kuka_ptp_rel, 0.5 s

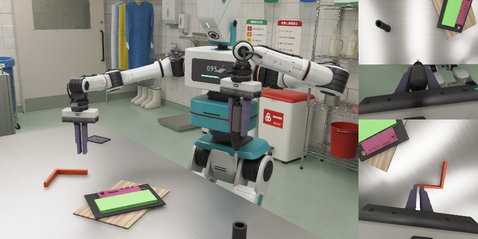R joints 73 42 -66 71 74 -97 -5, 562 -326 872, 0 0 -100, 51 -86 0, 10. L joints 100 58 -78 113 103 -106 50, 400 262 1029, 0 0 -100, -14 -99 0, 38. Torso joints 340. Base. Camera 1488 824 1400, -78 -57 -27, -60 80 1

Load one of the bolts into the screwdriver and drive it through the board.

R: PTP_REL {A1 -1.00, A2 6.00, A3 1.51, A4 -0.56, A5 0.81, A6 0.45, A7 20.76}
R: GRIP(9.8)
L: PTP_REL {A1 0.04, A2 -0.04, A3 0.01, A4 -0.08, A5 0.03, A6 -0.05, A7 -0.03}
L: GRIP(27.9)
